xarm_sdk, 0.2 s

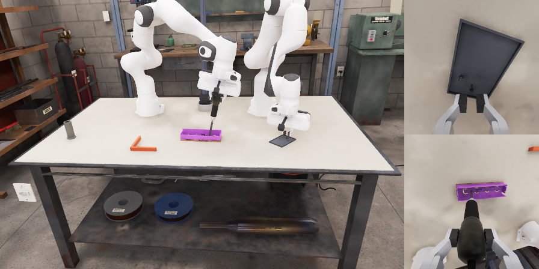R 439 116 221, 0 -21 -98, -7 -97 21, 35. L 420 456 36, 0 0 -100, -44 -90 0, 14. Camera 1770 240 674, -89 -14 -43, -13 99 -5
right.set_servo_cartesian([439.5, 115.9, 221.3, 167.6, -0.6, -4.0])
right.set_gripper_position(373)
left.set_servo_cartesian([420.4, 455.9, 35.8, -179.9, 0.2, -26.3])
left.set_gripper_position(146)

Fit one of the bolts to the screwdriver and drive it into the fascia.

right.set_servo_cartesian([438.5, 116.0, 218.3, 167.6, -0.5, -4.0])
right.set_gripper_position(4)
left.set_servo_cartesian([420.4, 456.0, 35.8, -179.9, 0.2, -26.3])
